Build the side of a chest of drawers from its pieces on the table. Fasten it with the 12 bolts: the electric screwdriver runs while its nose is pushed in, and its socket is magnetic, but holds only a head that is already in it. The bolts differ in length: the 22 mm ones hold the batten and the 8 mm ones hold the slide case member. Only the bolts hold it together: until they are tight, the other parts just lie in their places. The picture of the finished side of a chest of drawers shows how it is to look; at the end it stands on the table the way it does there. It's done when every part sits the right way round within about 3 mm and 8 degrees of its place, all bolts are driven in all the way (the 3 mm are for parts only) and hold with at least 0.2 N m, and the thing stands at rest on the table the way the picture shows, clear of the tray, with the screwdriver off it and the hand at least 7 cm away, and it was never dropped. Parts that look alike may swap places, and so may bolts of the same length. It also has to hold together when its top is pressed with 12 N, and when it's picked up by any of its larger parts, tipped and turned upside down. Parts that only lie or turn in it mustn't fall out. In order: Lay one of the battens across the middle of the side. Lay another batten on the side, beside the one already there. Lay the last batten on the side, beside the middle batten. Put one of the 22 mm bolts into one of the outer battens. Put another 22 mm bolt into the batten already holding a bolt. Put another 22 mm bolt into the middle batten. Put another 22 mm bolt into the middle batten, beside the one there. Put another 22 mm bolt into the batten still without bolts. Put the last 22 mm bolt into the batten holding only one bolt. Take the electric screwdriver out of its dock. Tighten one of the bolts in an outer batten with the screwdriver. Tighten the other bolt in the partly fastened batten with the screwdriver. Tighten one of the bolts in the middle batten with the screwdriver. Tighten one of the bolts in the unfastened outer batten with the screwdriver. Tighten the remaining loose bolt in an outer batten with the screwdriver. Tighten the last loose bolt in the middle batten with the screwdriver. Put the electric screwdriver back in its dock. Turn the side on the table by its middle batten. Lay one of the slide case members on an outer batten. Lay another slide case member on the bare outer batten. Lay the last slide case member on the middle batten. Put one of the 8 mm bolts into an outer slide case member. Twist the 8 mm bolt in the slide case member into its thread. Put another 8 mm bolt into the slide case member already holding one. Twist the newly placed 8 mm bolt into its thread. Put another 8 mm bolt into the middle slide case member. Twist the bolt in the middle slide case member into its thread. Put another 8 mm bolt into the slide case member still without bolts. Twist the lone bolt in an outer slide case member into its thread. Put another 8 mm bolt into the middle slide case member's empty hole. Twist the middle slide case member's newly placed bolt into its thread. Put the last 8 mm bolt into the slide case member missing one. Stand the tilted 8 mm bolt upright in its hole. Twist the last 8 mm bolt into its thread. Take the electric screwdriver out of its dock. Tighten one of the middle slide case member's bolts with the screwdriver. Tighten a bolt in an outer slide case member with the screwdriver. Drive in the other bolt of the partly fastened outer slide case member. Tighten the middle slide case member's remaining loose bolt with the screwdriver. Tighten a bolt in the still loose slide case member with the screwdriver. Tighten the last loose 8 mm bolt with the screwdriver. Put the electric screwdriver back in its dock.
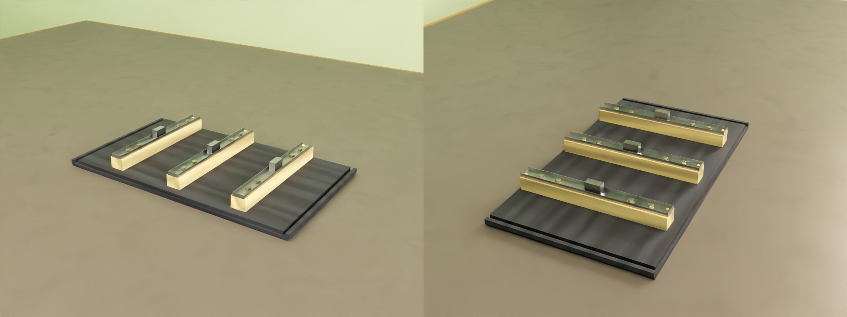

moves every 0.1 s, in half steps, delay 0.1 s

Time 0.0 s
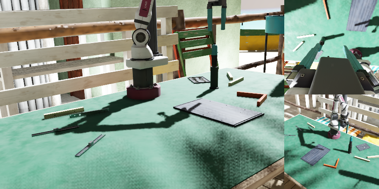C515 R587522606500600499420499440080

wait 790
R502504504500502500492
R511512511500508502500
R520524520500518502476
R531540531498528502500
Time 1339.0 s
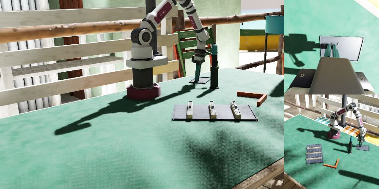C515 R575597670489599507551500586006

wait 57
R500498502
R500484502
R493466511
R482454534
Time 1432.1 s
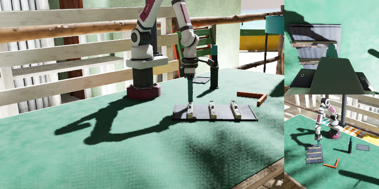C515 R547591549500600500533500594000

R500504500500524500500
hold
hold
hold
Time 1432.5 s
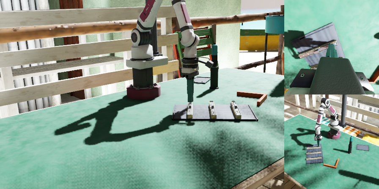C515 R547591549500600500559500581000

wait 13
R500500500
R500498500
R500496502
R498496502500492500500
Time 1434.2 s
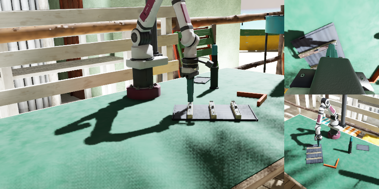C515 R547591549500600500559500581000

R498496502500456500500
R500498500500416500500
R500500500500396500500
R500500500500392500500
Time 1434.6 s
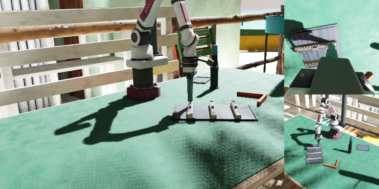C515 R547590550500600500540500592000

R500500500500392500500
R500500498500392500500
R500500500500392500500
R500500500498392500500
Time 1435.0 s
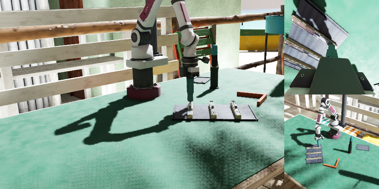C515 R547590550500600500453500588000

R500500500498392500500
R500500500500392502500
R500500500500392502500
R500500500500390500500
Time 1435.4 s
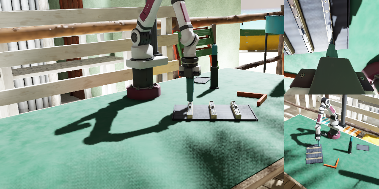C515 R547590550500600500404500527000

R500500500500392500500
R500500500498392500500
R500500500498392500500
R500500500500392502500
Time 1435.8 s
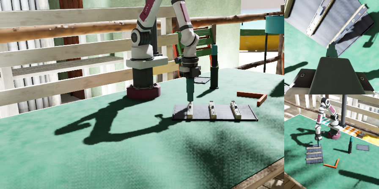C515 R547590550500600500409500459000

R500500498500392502500
R500500500498400500500
R500502500498436500500
R500504500500476500500
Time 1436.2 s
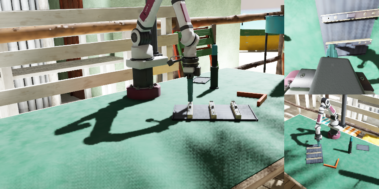C515 R547590550500600500474500403000

R500506500
R500506500
hold
R500504500500508500500
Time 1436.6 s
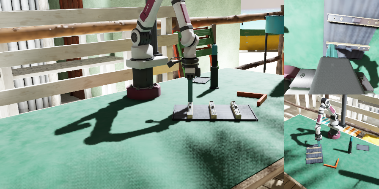C515 R547591550500600500485500401000

R500504500500544500500
R500504500500586500500
R500504500500606500500
R500504500502610500500
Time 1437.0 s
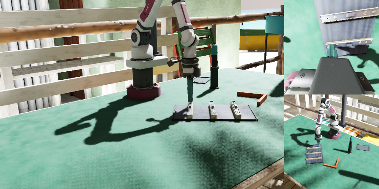C515 R547591550500600500464500407000

R500504502502610498500
R500504502500610498500
R500504502500610500500
R500502502502610500500
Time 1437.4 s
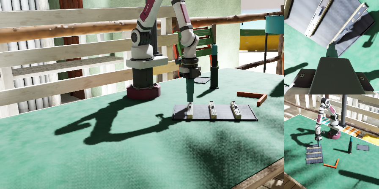C515 R547591550500600500408500461000

R500502502502610500500
R500502500502610498500
R500502500500608498500
R500502502500610500500
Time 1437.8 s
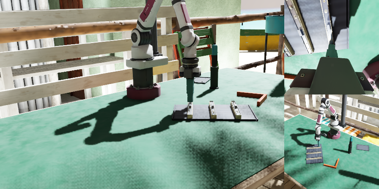C515 R547591550500600500412500548000

R500502502502610500500
R500504500502610498500
R500504500500608500500
R498502500500608500500
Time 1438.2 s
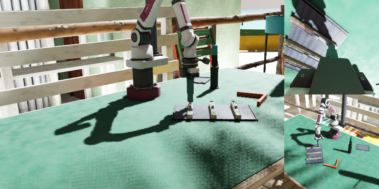C515 R547591550500600500474500597000

R498502500500610500500
R500502500500602500500
R500502500500564500500
hold
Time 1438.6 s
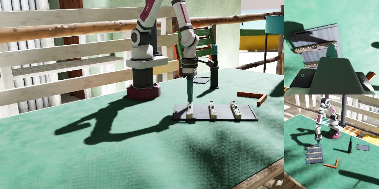C515 R547591550500600500542500591000

R500502500500504500500
hold
hold
hold
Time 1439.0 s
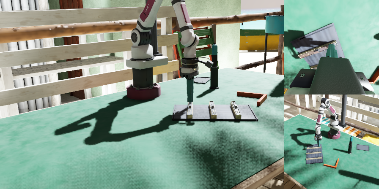C515 R547591550500600500558500581000

hold
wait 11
R500500500
R500498500
R500496500
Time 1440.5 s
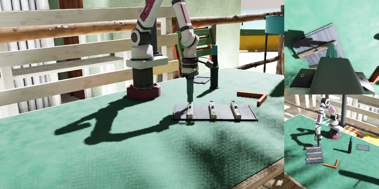C515 R547591550500600500558500581000

R500496500500494500500
R500498500500456500500
R500500500500416500500
R500500500500396500500
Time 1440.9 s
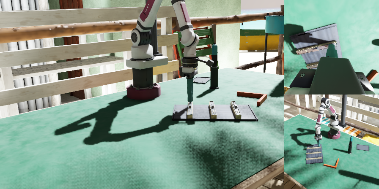C515 R547590550500600500539500592000

R500500500500392500500
R500500500500392500500
R500500500500392500500
R500500500500392500500
